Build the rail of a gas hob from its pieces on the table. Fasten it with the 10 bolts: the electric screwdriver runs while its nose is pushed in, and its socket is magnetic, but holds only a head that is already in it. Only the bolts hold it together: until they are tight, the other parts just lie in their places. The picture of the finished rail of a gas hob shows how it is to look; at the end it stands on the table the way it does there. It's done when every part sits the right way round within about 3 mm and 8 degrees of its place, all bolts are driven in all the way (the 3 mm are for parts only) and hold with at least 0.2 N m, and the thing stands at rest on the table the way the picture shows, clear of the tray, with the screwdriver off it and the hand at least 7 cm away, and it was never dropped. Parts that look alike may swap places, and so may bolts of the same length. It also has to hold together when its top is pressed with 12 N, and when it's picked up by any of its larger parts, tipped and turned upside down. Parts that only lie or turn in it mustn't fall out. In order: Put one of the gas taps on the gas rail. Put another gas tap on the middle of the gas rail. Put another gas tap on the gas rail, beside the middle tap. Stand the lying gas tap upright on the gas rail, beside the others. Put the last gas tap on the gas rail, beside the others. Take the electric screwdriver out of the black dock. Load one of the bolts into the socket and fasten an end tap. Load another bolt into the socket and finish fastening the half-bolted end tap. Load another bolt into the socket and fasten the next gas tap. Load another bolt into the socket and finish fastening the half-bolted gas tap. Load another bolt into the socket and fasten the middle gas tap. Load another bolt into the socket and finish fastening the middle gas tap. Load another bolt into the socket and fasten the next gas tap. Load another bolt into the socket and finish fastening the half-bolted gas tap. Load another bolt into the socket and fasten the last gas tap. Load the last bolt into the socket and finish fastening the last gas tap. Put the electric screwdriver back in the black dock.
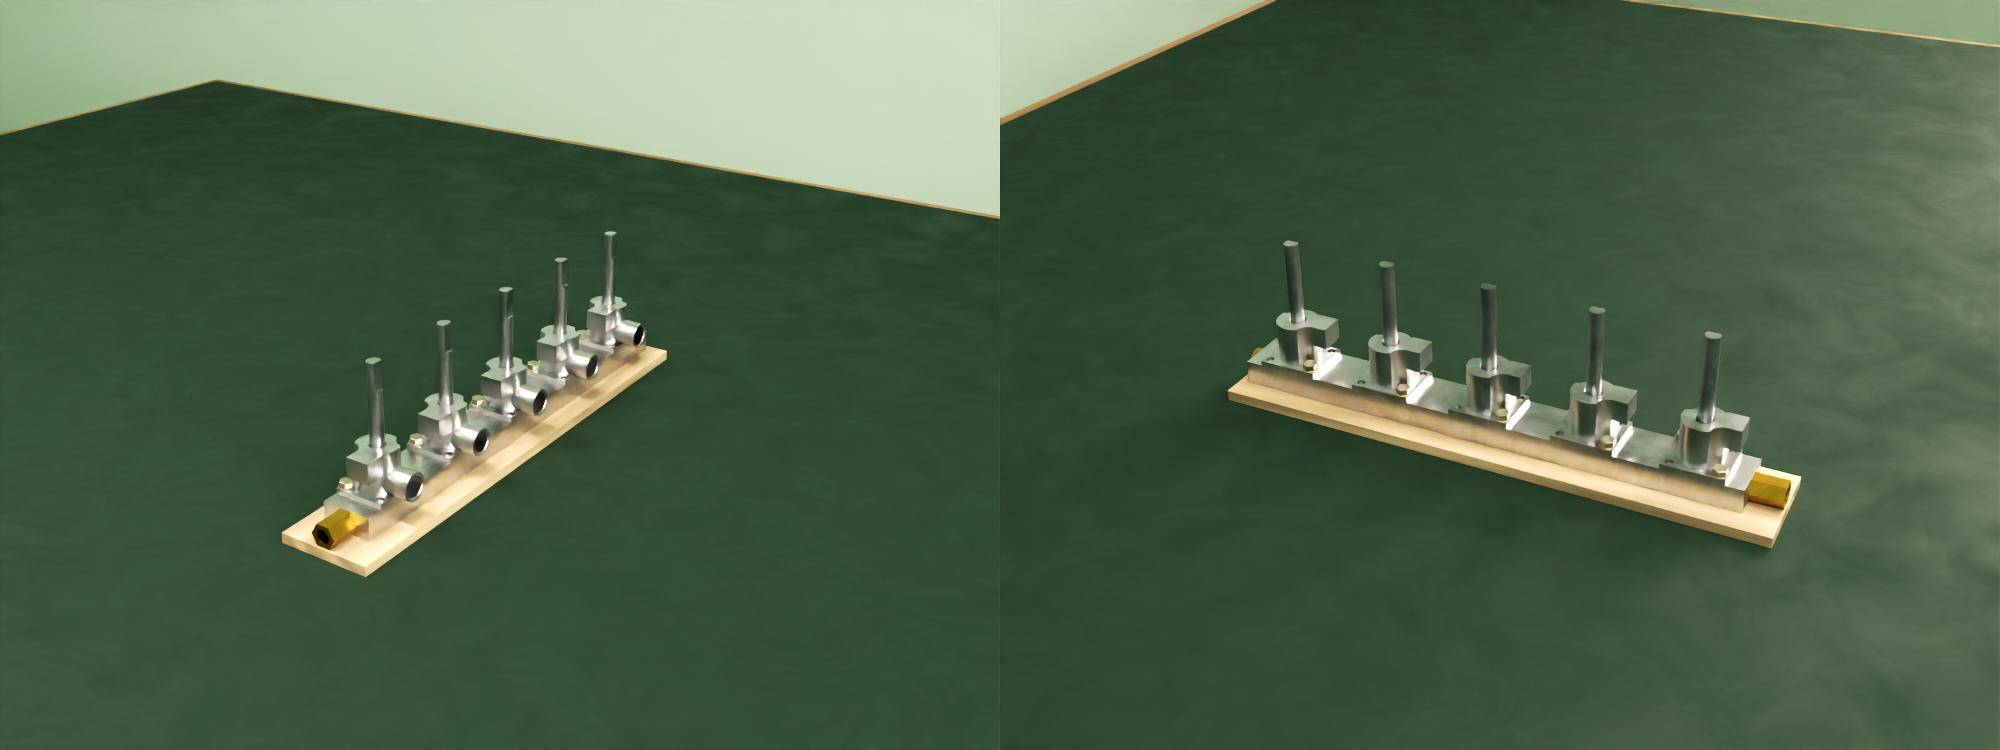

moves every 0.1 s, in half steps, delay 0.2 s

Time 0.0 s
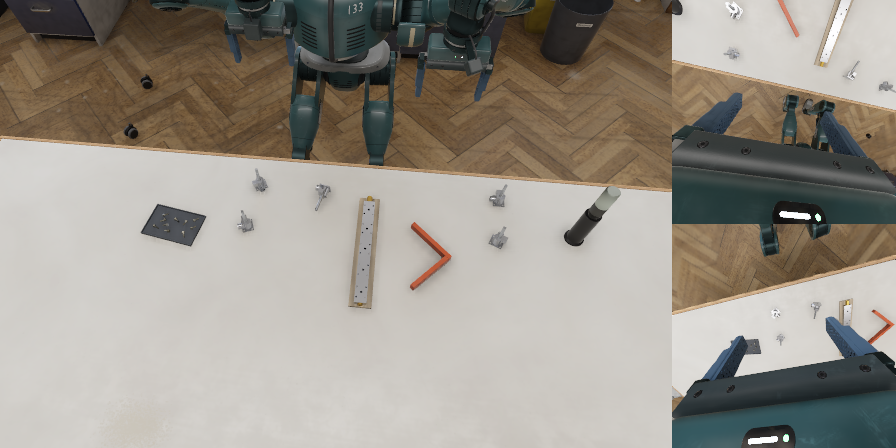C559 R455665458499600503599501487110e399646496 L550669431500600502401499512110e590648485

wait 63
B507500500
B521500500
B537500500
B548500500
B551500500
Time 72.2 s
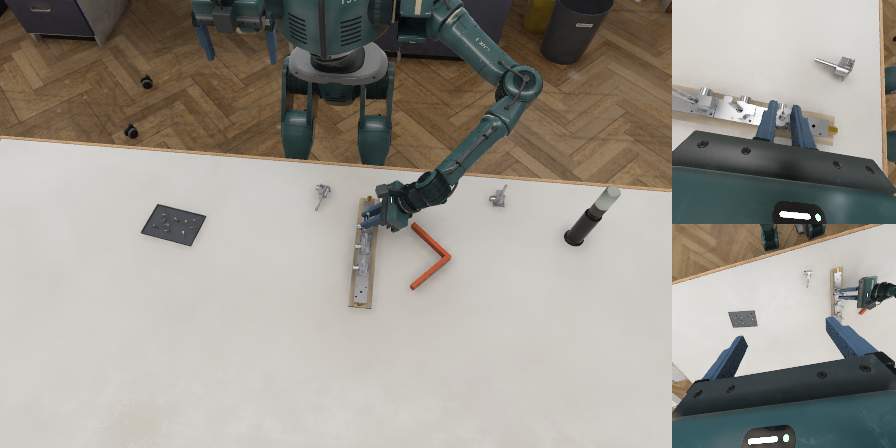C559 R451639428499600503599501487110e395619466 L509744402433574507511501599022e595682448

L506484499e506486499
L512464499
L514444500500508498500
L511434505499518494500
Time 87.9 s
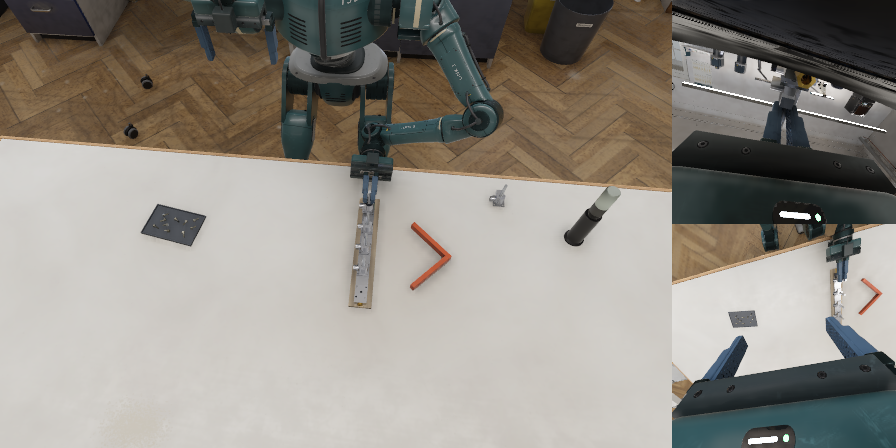C559 R451639428499600503599501487110e395619466 L513741413491499400599505491008e582707451

L500502502
L500502500
L500504500
L500506500
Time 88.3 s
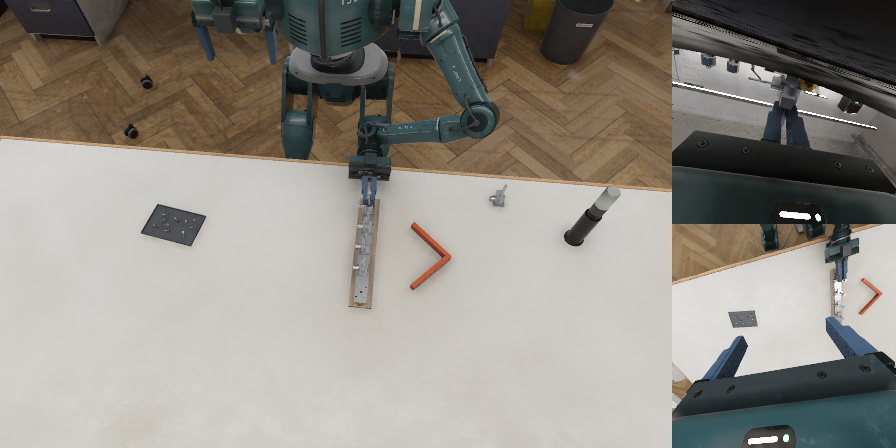C559 R451639428499600503599501487110e395619466 L513741413495500400600506495008e582710453

L500506500
L500504500
L500506500
hold
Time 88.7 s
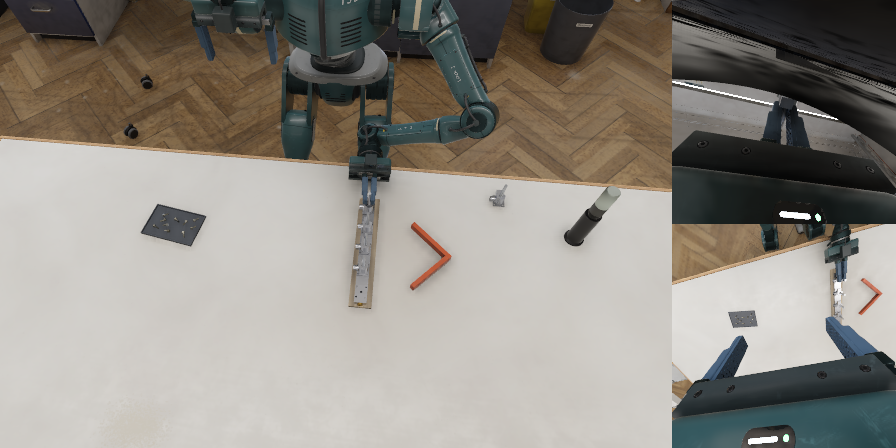C559 R451639428499600503599501487110e395619466 L513742413494500400600506494008e581710453

hold
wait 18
L500504500
L500498500
L500498500502502498500
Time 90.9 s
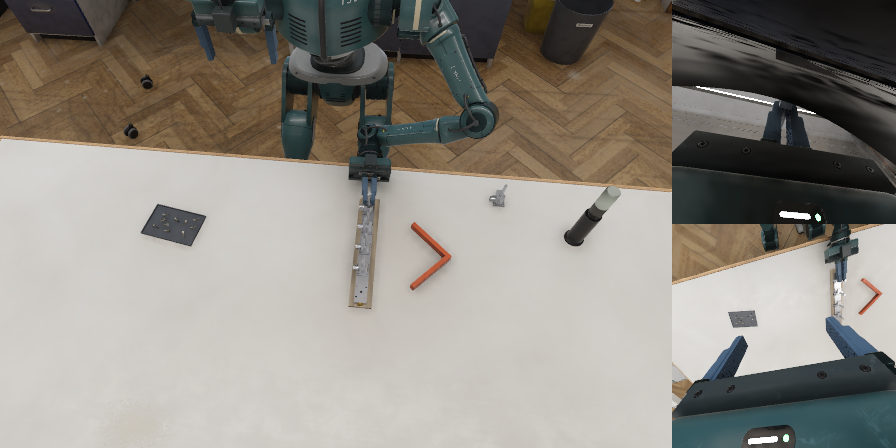C559 R451639428499600503599501487110e395619466 L513742413495499400600507495008e581710453

L500500498
L500504498
L502502500
L502502504
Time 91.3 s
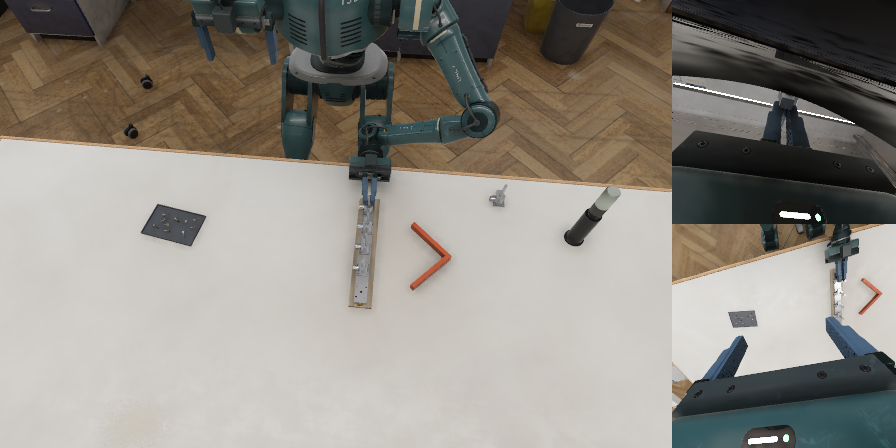C559 R451639428499600503599501487110e395619466 L513742413494500400600506494008e582709453

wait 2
L498502502
hold
L498502500
hold
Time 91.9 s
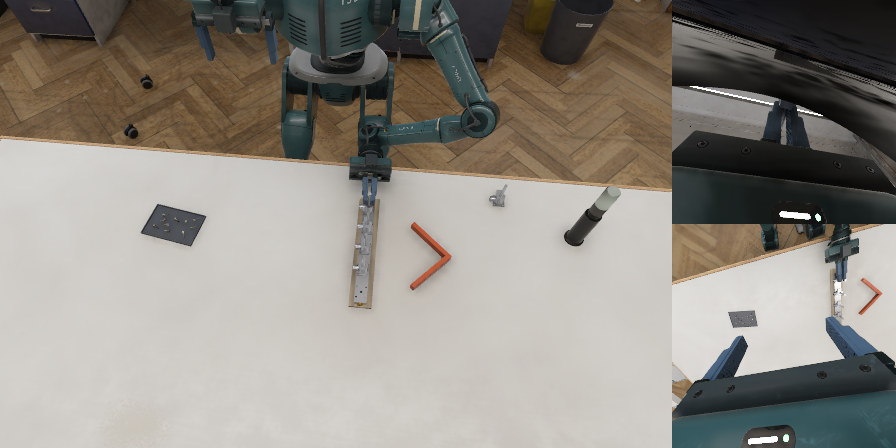C559 R451639428499600503599501487110e395619466 L514742413494500400600506494008e582710453

L498504500
L500506500
hold
hold
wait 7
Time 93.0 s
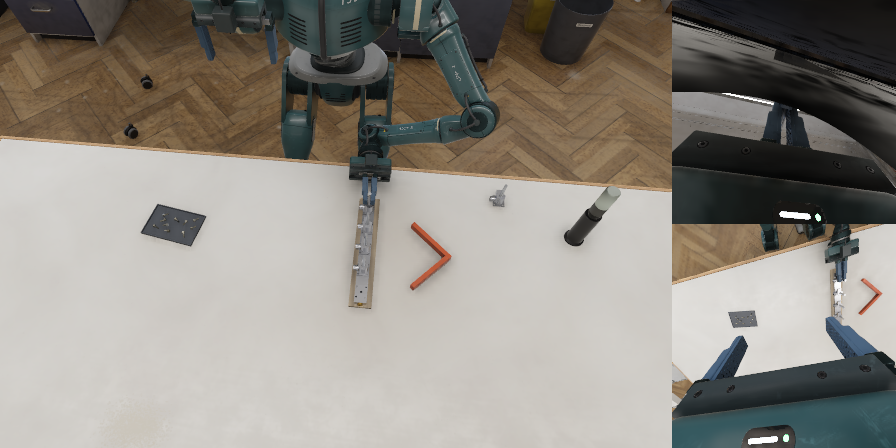C559 R451639428499600503599501487110e395619466 L514742413494499400600506494008e582710453

hold
hold
hold
hold
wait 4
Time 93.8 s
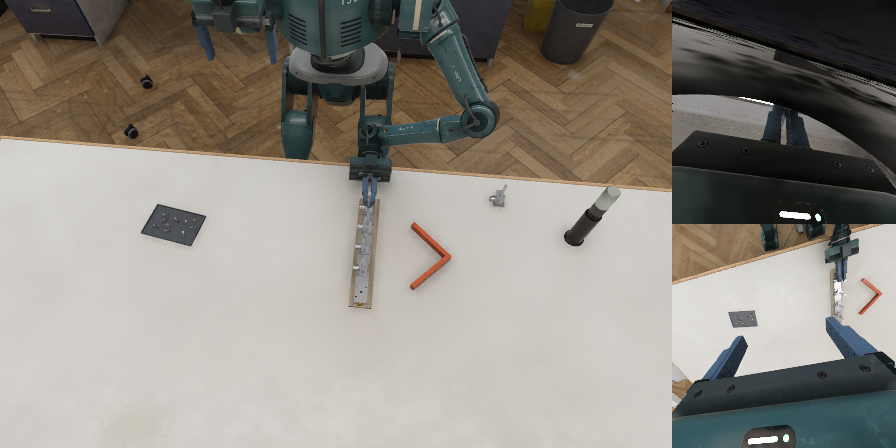C559 R451639428499600503599501487110e395619466 L514742413494499400600506494008e582710453

hold
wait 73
L500504502502500500514
hold
hold
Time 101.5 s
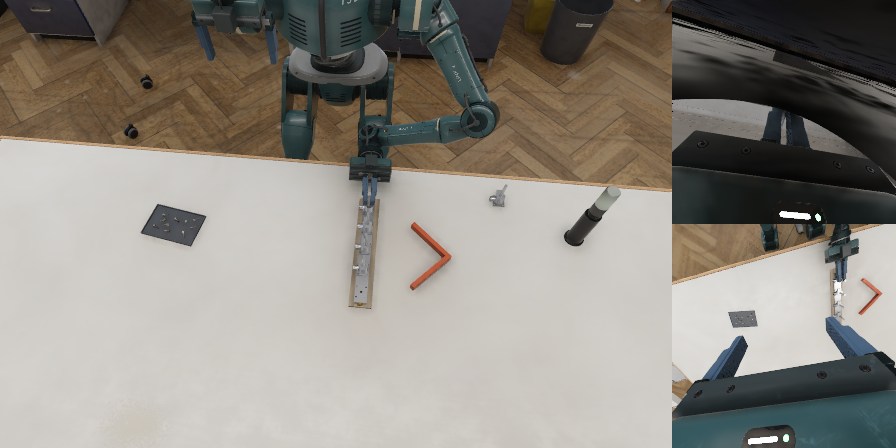C559 R451639428499600503599501487110e395619466 L514742413494499400600505494008e582710453

hold
L499492506
L500478516
L503460524e518504518
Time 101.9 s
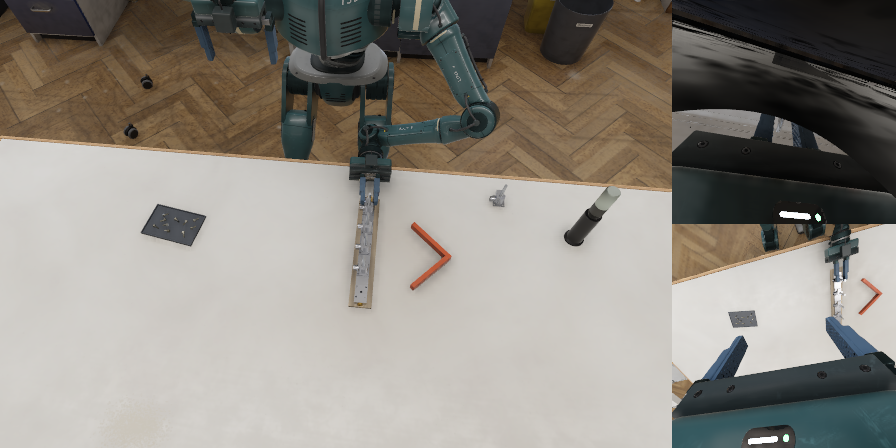C559 R451639428499600503599501487110e395619466 L514743414494500400600505494022e582710453

L503442524e528508529
L502428518e525502521
L501416508
L500418500e515492506
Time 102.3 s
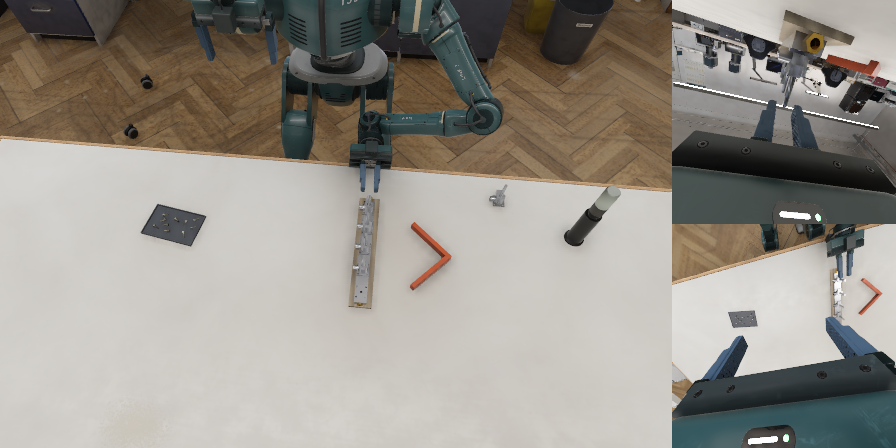C559 R451639428499600503599501487110e395619466 L514733418494501400600505494022e585711457

L500422498
L500438500500498500500
L500454498
L498474498
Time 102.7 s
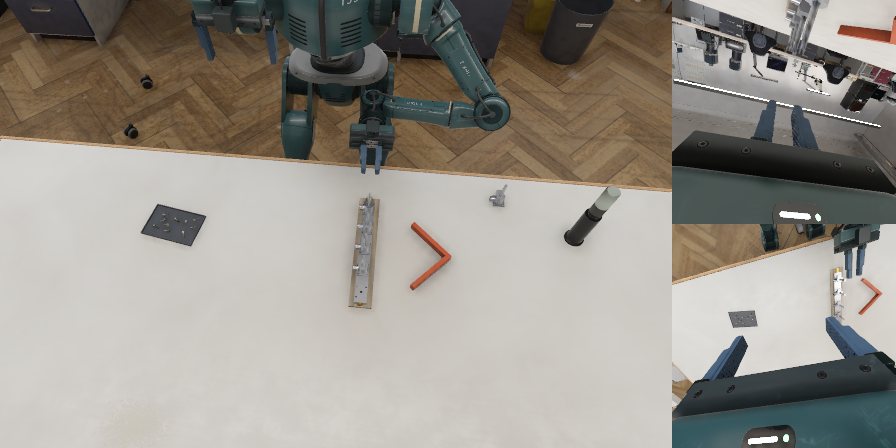C559 R451639428499600503599501487110e396620466 L514715419494501400600505494022e589709458

L500488500
hold
hold
hold
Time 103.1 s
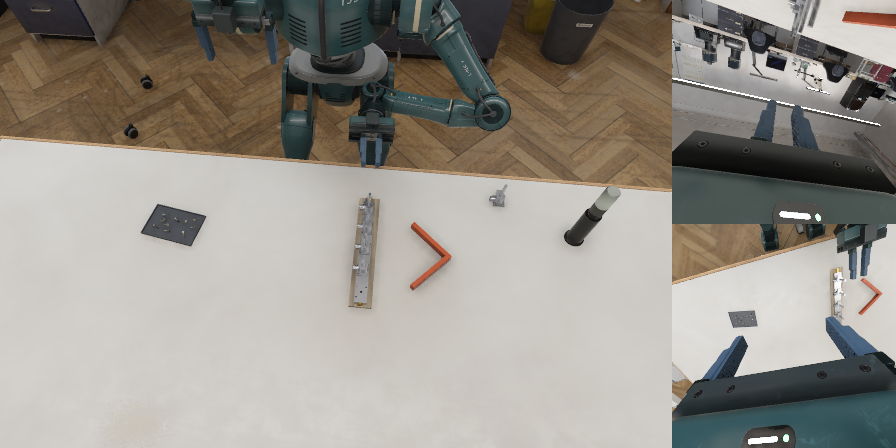C559 R451639428499600503599501487110e396620466 L514710419494501400600505494022e588708456

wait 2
L502502498500500502500
L504502496502500504500
L505504493505498507500
L507508491507494511500e503506512
L511510489510492513500
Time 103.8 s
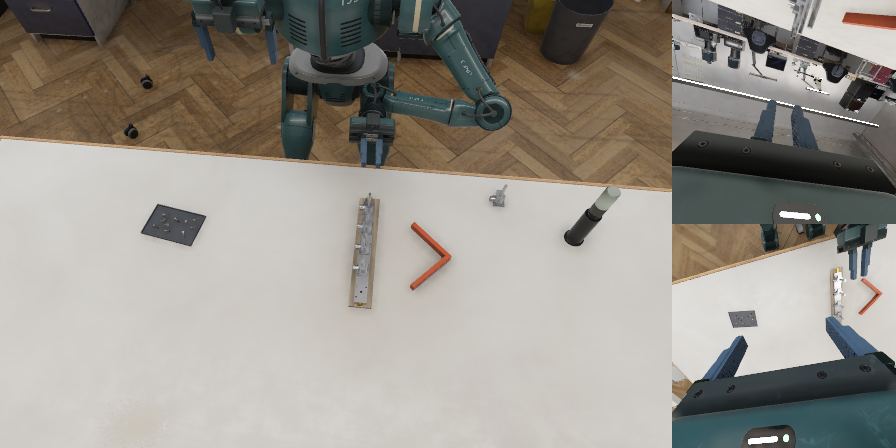C559 R451639428499600503599501487110e396620466 L514711418494501400600507494022e589707457

L515512486512492517500e508508515
L520516482512490521500
L524518481515490524500e512510521
L528518479517488526500e515512526
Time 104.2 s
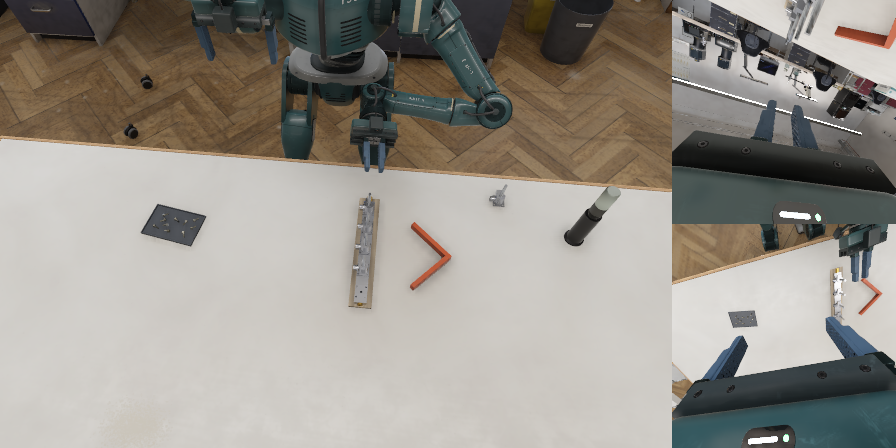C559 R451639428499600503599501487110e395619466 L517713415500509400598520502022e590709460

L532520478518484530500
L534522480518482534500e513508527
L540524479518480538500e516510532
L544524481519478540500e518506534
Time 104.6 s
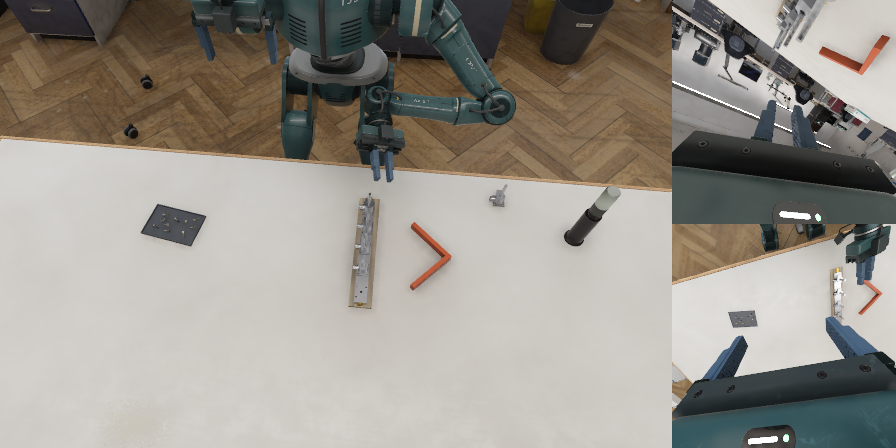C559 R451639428499600503599501487110e396620466 L522717411506520402592536513022e593710464

L546524483519476542500e518504534
L550524482517472544500e518502536
L555522486517470544500e518502536
L557518487515468547500e520500538
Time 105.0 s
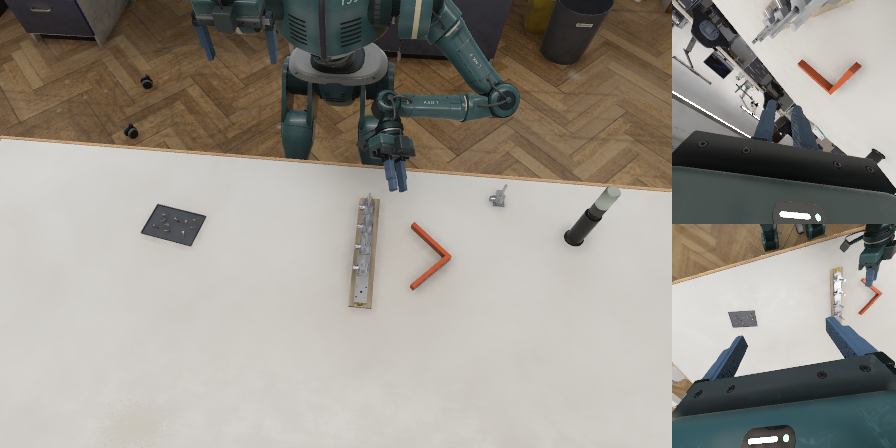C559 R451639428499600503599501487110e395619466 L532723407513537408573559534022e597712471

L557516491514466549500e520498538
L562512493510462551500e520498538
L564508497508458553500
L566506500508454553500e516498538
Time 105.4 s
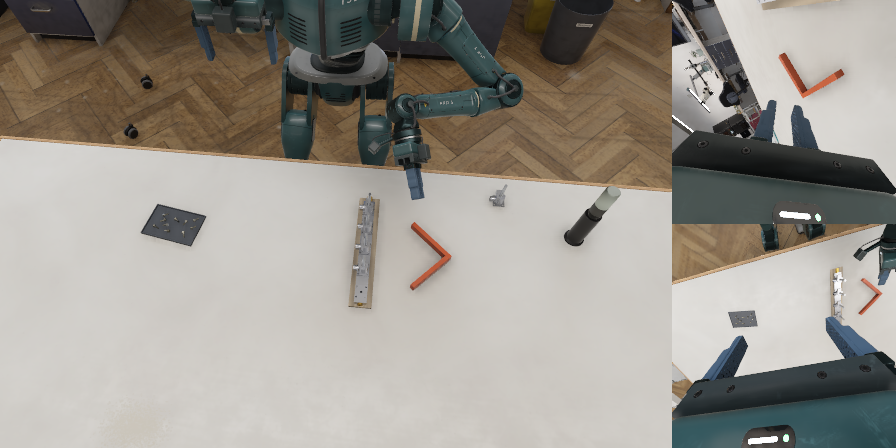C559 R451639428499600503599501487110e395619466 L543727405518553417538574556022e601712480

L569504502506450552500
L571502506504446552500
L572498510502444550500
L570496514500444548500e510496537
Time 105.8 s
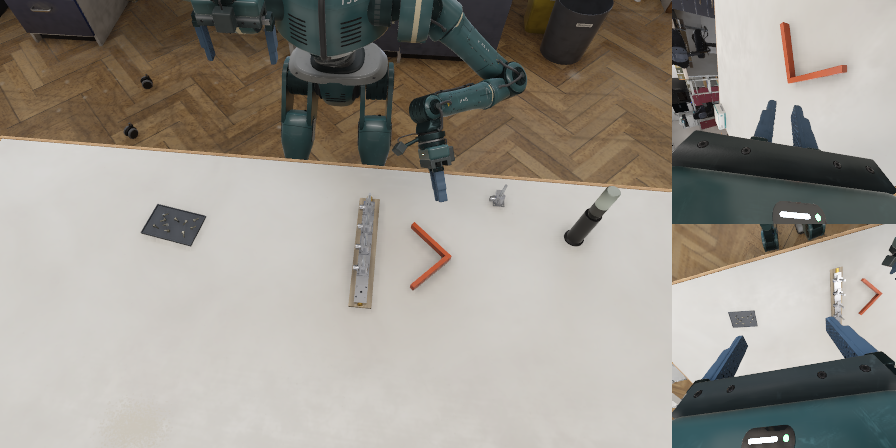C559 R451639428500600503599501487110e395619466 L557729405521565427485576564022e605711488

L568496516497444547500e512492535
L568492516497444545500e510492535
L565490519497446541500e508492531
L561488521496448539500e508490531
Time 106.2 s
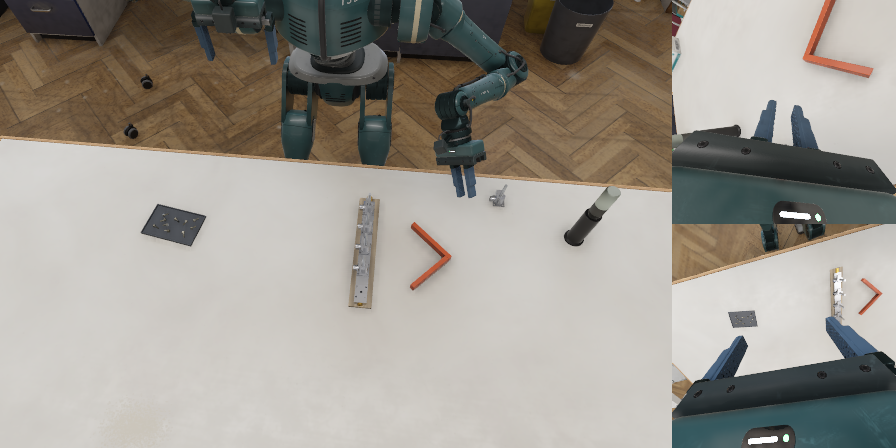C559 R451639428500600503599501487110e395620466 L572728408523574437434560546022e607710497

L557486522496450537500e509488529
L553484520496454533500e509488527
L547482521495458529500e507488525
L542482519495462527500e507488525
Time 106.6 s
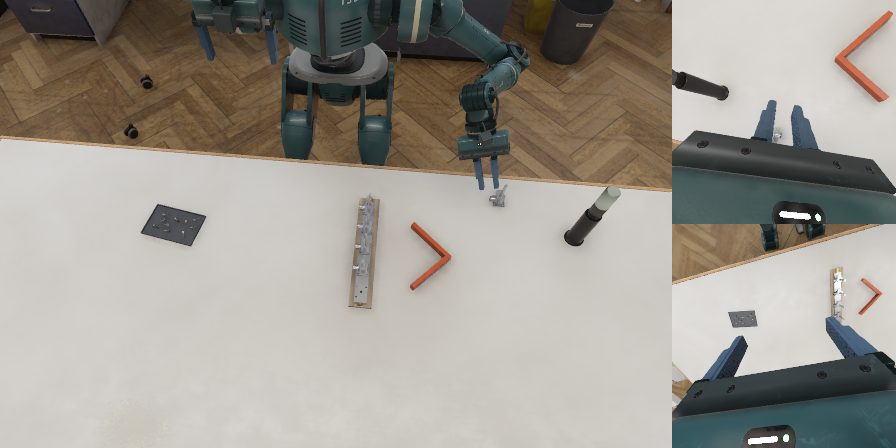C559 R451639428499600503599501487110e395619466 L584725412523579444407536512022e609708504

L538482518495464525500e506488521
L532484516494468521500e506490519
L528484515494474517500e506490517
L522486514496478515500e506490513
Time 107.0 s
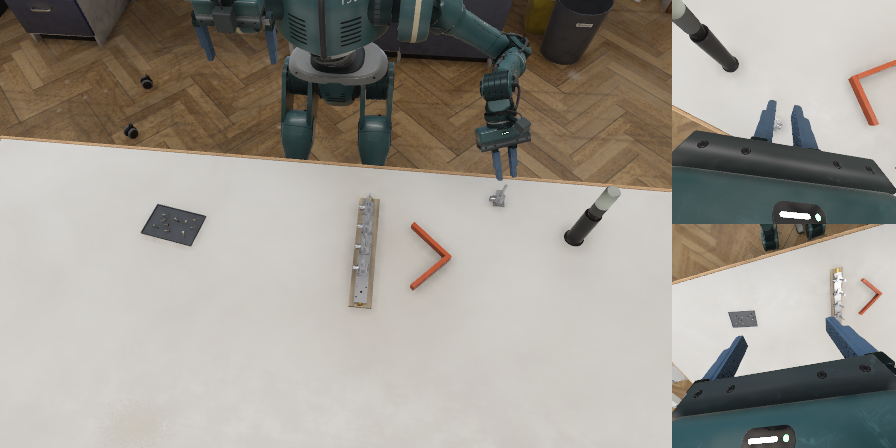C559 R451639428499600503599501487110e395619466 L594721416522582448403515482022e610706509

L517488510497482512500e503492510
L515490508497486508500e503494508
L511494505497490506500
L504496504498494504500
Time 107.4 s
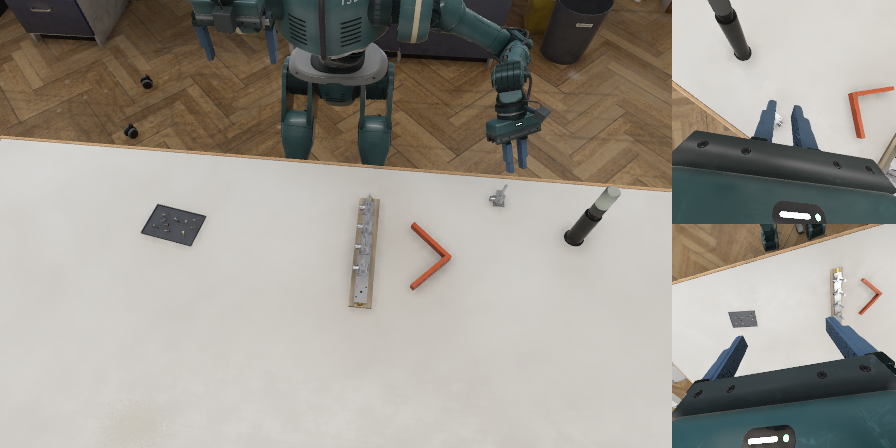C559 R451639428499600503599501487110e395619466 L599718419522583449406503465022e611704513

hold
L500500500
hold
hold
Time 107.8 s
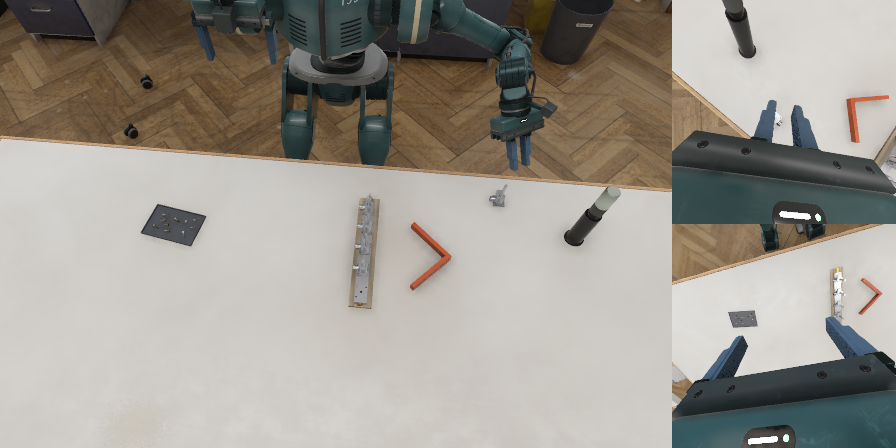C559 R451639428499600503599501487110e396620466 L600717419521583448408499460022e611704513

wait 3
L500510500500500500504
L500530500500500498500
L500552500e490508521
L500572500
L500574502
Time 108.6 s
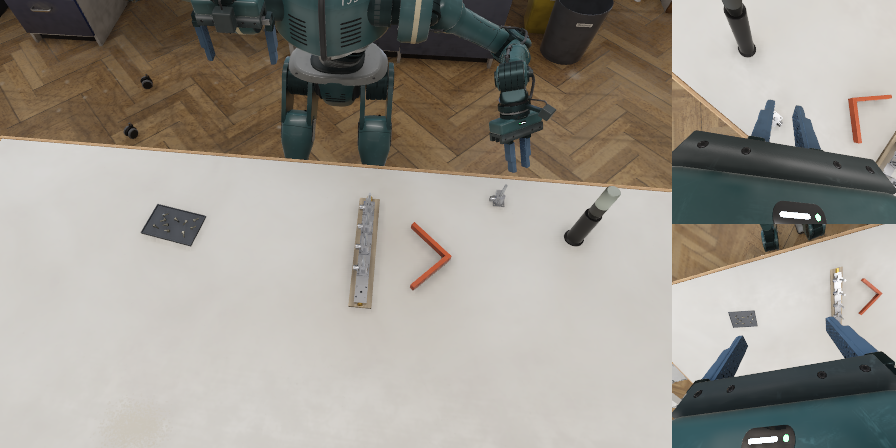C559 R451639428499600503599501487110e396620466 L600720419522583448408500460026e610705514

L500558502
L500536500
hold
L500502500
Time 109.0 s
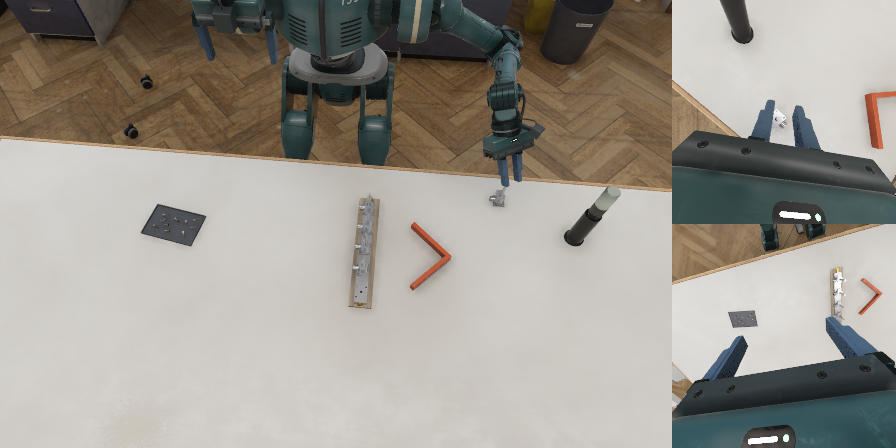C559 R451639428499600503599501487110e395619466 L600734420522583448408500460026e607708519

hold
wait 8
L500502500
L500518502502502500500
L502536502
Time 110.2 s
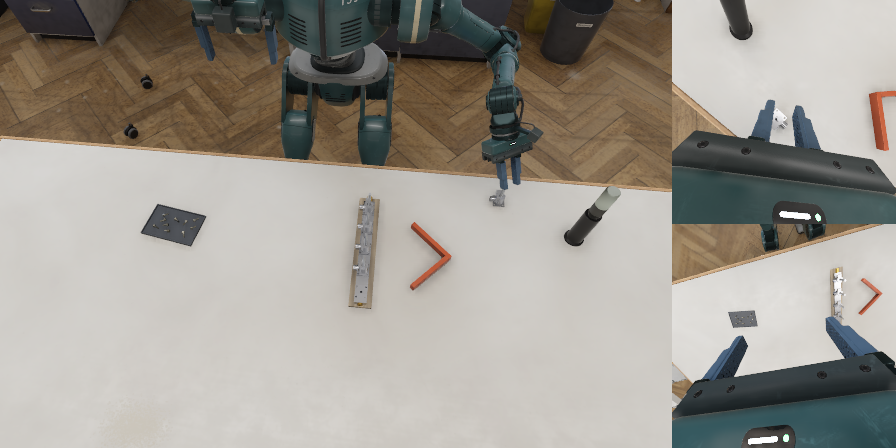C559 R451639428499600503599501487110e395619466 L600736419522583448408500460026e607709520

L502544500500502500500
L500546502
L500540502500502500500
L500530500
